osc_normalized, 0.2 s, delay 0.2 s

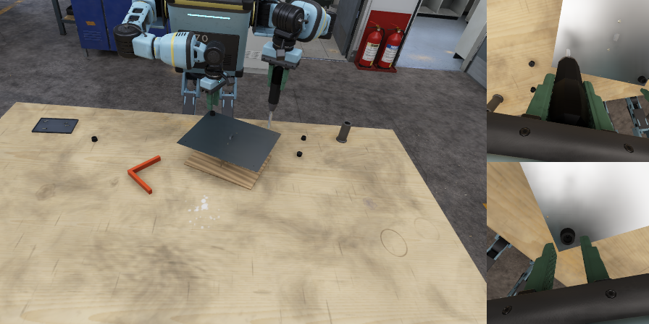R 440 39 156, 0 0 -100, 86 -50 0, 31. L 590 246 342, -1 0 -100, -42 -91 0, 33. Base. Camera 1556 76 837, -75 7 -65, 2 100 10

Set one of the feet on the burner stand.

[0.000, 0.000, 0.030, 0.000, 0.000, 0.000, 0.43, 0.000, 0.000, 0.000, 0.000, 0.000, 0.000, 1.00, 0.000, 0.000, 0.000]
